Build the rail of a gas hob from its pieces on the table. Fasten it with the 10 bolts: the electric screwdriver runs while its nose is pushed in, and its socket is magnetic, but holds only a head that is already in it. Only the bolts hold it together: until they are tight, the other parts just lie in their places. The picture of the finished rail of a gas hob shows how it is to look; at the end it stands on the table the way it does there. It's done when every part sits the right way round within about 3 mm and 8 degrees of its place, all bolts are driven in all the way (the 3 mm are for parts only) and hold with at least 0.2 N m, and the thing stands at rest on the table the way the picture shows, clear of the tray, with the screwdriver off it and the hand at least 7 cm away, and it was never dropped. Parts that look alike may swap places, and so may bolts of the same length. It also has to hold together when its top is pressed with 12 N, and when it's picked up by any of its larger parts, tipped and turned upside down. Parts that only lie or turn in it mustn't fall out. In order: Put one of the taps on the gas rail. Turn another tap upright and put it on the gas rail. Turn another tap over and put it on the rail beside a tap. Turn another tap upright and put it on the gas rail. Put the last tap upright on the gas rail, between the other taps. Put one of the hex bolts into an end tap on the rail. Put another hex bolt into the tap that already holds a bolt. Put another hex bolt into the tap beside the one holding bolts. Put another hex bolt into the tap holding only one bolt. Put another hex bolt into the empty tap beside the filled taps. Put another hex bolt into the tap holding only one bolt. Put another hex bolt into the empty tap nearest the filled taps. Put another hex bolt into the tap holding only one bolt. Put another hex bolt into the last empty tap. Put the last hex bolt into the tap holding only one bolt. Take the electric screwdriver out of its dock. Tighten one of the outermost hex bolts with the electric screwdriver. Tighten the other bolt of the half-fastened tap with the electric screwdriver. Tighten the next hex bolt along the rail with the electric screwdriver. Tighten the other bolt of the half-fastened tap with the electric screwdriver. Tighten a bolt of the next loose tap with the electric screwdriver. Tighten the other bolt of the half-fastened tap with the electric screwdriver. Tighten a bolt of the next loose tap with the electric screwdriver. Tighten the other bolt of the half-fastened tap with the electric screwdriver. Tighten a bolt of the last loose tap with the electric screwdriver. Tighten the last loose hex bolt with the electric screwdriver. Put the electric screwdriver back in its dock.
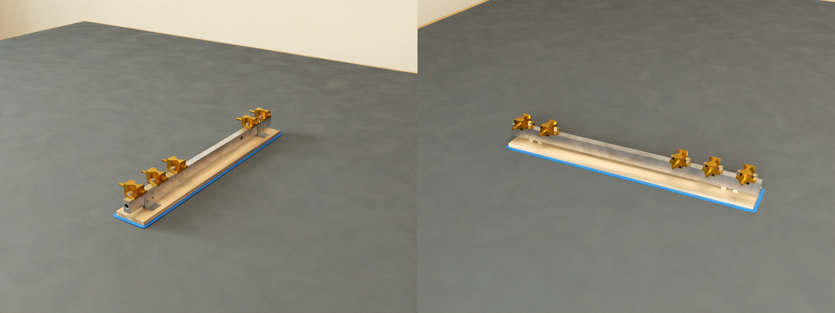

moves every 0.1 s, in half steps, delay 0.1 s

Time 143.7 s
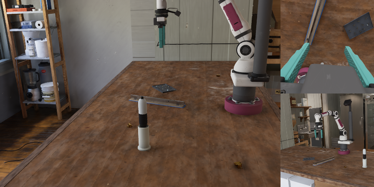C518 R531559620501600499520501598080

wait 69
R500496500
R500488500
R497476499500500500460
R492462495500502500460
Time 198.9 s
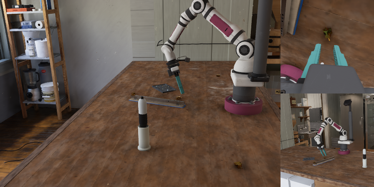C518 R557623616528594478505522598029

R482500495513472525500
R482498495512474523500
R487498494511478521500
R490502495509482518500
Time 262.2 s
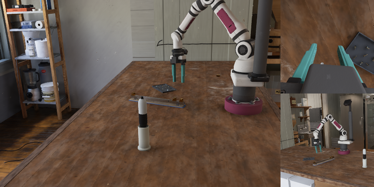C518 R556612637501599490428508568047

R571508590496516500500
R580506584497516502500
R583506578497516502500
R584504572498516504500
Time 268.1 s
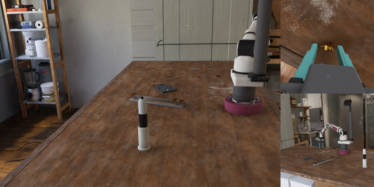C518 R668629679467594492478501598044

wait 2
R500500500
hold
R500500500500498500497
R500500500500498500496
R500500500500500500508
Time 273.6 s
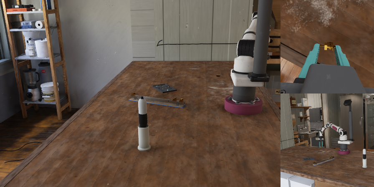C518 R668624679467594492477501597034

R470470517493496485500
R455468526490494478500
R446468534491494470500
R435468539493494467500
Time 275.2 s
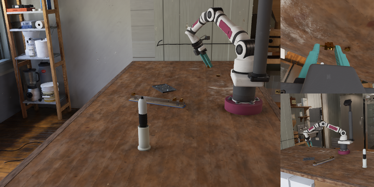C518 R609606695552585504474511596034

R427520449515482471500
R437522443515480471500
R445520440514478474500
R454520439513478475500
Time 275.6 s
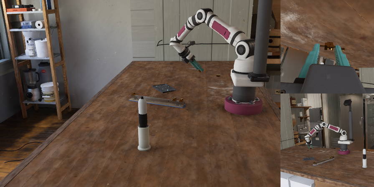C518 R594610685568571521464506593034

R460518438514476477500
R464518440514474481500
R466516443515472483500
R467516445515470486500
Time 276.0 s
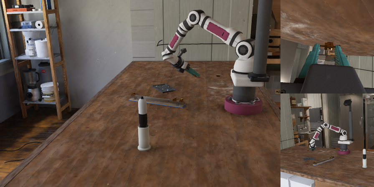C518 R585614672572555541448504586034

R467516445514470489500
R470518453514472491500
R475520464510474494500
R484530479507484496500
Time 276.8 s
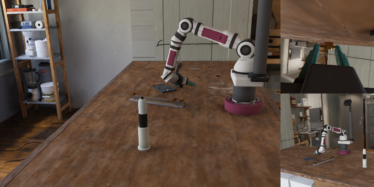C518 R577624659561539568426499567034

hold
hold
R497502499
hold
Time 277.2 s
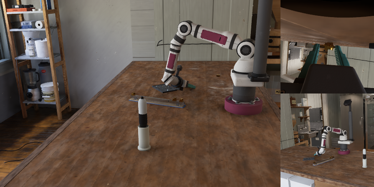C518 R576627658561539569426499567035

R499502498
R497502499
R497502499
R497502499
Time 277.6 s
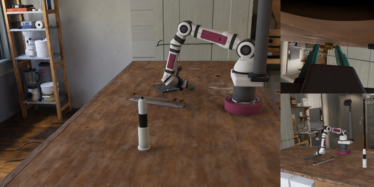C518 R576628658561540569426499567035

hold
R499502498
hold
hold
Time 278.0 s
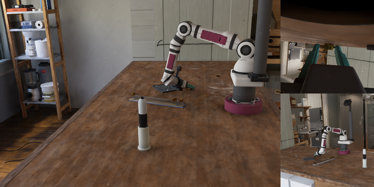C518 R576628658561540569426499567035

R501502497
hold
hold
hold
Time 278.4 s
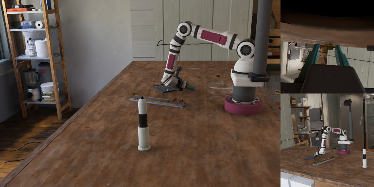C518 R576628657561540569425499567035

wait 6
R500500500500502500511
hold
hold
hold
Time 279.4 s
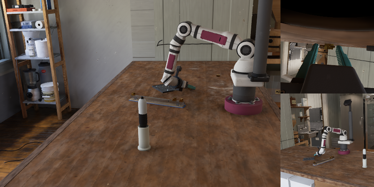C518 R576628657561540568426499567045

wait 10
R498496501
R498488501
R499476498500500500483
R503462498498502501500
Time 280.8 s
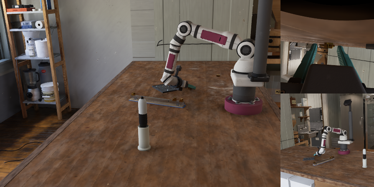C518 R576627658561540568426499567045

R508456497498506504500
R520470494494516509500
R530488488491524513500
R534500483491530515500
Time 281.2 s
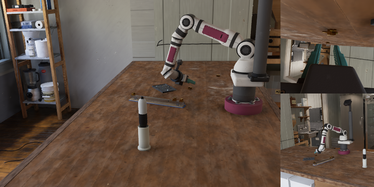C518 R577620657563544564429498571028

R532504480490532518500
R528508480490532521500
R525512479491532523500
R519514481492532521500
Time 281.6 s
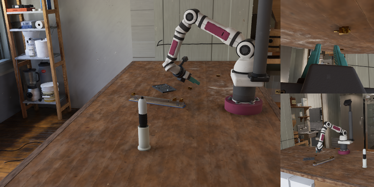C518 R584620653568556546446496584028

R513514480492532521500
R508510483493530523500
R505508485494530525500
R501508487496532524500
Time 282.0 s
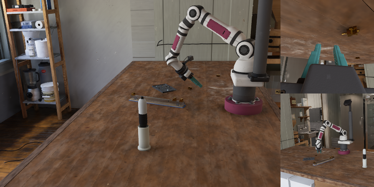C518 R587623649567569528467493594028

R498508489496532524500
R495508492496530524500
R493506493496530524500
R488506496499530524500
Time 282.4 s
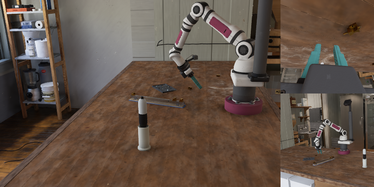C518 R586625647558581512491492599028

R485504498502530525500
R483502499502530525500
R483500504502530525500
R482498509502530525500
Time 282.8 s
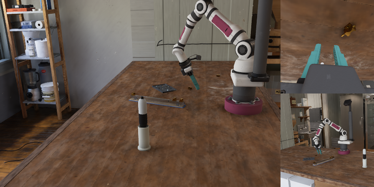C518 R584626646544590501514492599028

R481498512502530525500
R479496516503530524500
R479496518505528523500
R478494521506530525500
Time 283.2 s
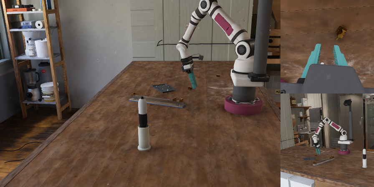C518 R580625648528596495536494593028

R480494525508530523500
R484494527507528522500
R488496526507524519500
R491498523505520516500
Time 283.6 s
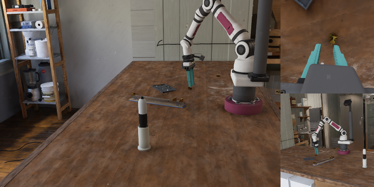C518 R575624653511599496555498583028

R495502518505514511500
R498504511503510508500
R497506507502506503500
R498508504501504502500
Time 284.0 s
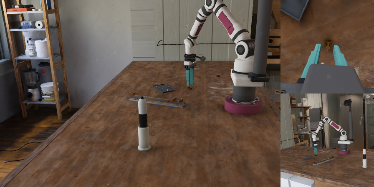C518 R574624657502600498565500576028

R499508503501502502500
hold
hold
hold
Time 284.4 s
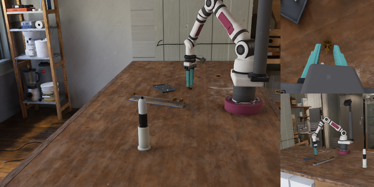C518 R574625658500600499566501575028

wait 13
R500502500500500500490
R500508500500502500500
R499512498
R502512499
R502512499
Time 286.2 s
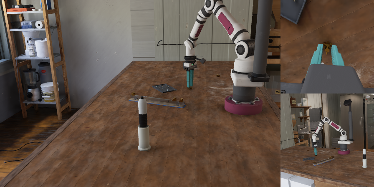C518 R574627658501600499567501574018

R501510502
R501508502
hold
R500502500
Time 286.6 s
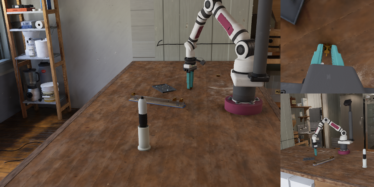C518 R574629658501600499567501574018

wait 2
R500500500500500500494
hold
R500500500500500500494
R500500500500500500496
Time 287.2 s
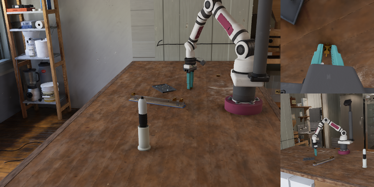C518 R574629658501600499567501574013

hold
R500500500500500500496
hold
R500496500
R500494500500500500504
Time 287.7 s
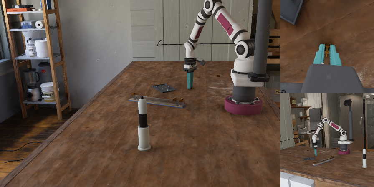C518 R574629658501600499567501574011

R500488500
R500484500
R500482500
R500484500
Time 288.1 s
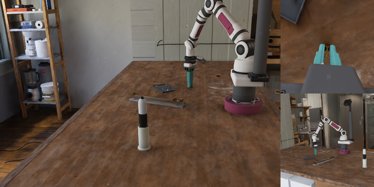C518 R574627658500600499567501574011

R500488500
R500492500
hold
hold
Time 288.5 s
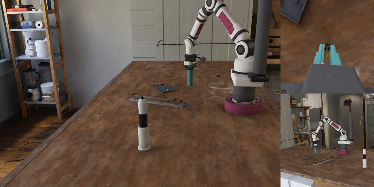C518 R574624658501600499567501574011

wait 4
R497496499
R492488498500496500500
R485480498500490500500
R476480496500484500500
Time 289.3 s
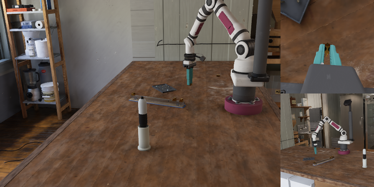C518 R573623658501600499565501576011

R467482493498478501500
R460484490499472503500
R454486487499466503500
R447488484499464503500
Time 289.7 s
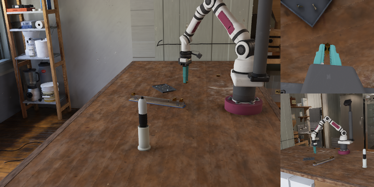C518 R566619656500600499551501586011

R443488482498462501500
R445490481499462503500
R447492479499462503500
R446492478499462503500
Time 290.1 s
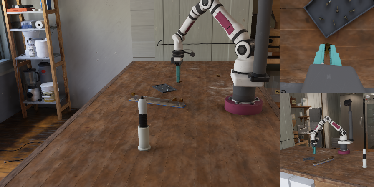C518 R555617652500600498526502596011

R444492476499462503500
R445492473498462504500
R446492471498462504500
R447490469499462503500
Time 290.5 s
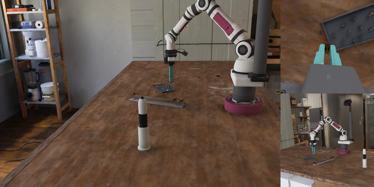C518 R543615647499600497499503600011

R448490467499462503500
R449492464499462503500
R451496460498462504500
R453496459498462504500
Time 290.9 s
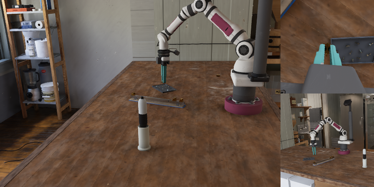C518 R533613640499600497471503596011

R454496458498462504500
R455498455499462503500
R455498455499464503500
R456496452498464504500
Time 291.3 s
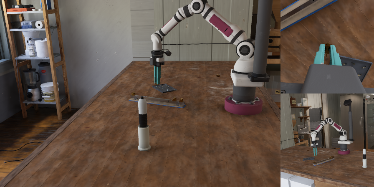C518 R523613631498600496446503584011

R457498451498462504500
R460502452498462504500
R463506453498464504500
R467510452498466504500
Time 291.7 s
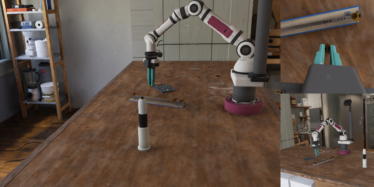C518 R515613621498600494426502567011

R471512459499470503500
R476512470499478503500
R482512479499484503500
R489514486499490503500
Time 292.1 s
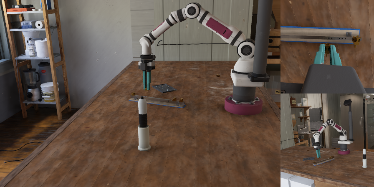C518 R509615613498600493414502551011

R492514491498494501500
R494512494
R496508498
R499504498501500502500
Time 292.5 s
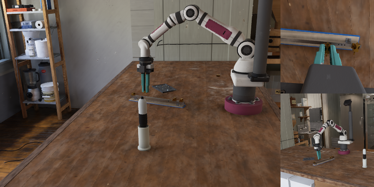C518 R507618612497600492412501548011

R500500500
hold
hold
hold
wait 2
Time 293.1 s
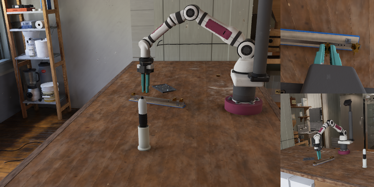C518 R507618612497600493412501548011

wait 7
R500502500
hold
R500506500
R501508502
R501510502
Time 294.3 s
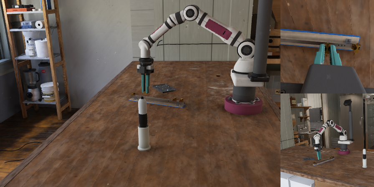C518 R507619612497600493412501548011

R500510500
R499510498
R497510499
R498510501
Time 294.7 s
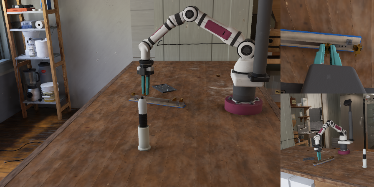C518 R507621612497600493412501548011

R501508502
R503506501
R502504499
R500504500
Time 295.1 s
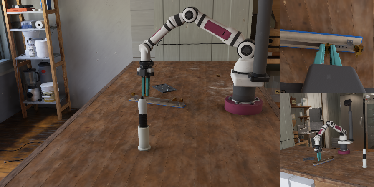C518 R508623612497600493412501548011

R500504500
hold
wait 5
R498504501500492500500
R497504499500480500500
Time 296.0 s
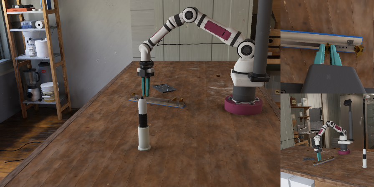C518 R508623612497600492412501547011

hold
R497502499500506500500
R497502499500526500500
R499502498500534500500
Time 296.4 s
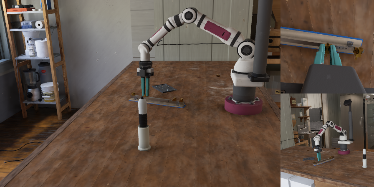C518 R507623612498600492411501545011

hold
R499502498500494500500
R498504497500474500500
R498504497500466500500
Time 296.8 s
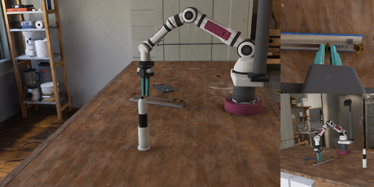C518 R507623612497600493414501550011

hold
R499504498498506501500
R499504498500524500500
R498504497503528498500
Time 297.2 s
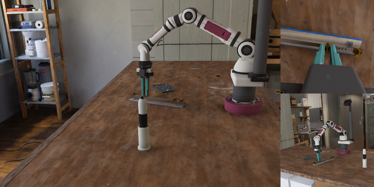C518 R507623612498600493411501545011

R498504497506516498500
R498504497508498497500
R499504498507488496500
R499504498505490497500
